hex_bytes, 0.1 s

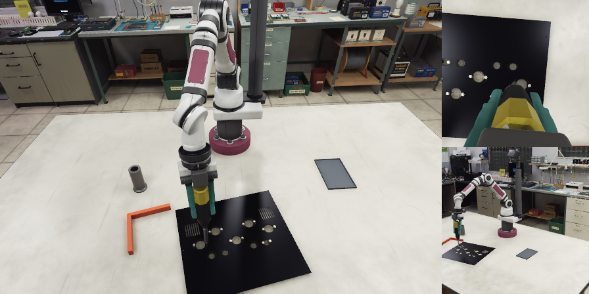R -60 518 410, 4 98 -18, -98 0 -22, 33. Camera 675, -2 62 78, 100 3 0

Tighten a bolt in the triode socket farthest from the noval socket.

7EB7FD817800800800FEB
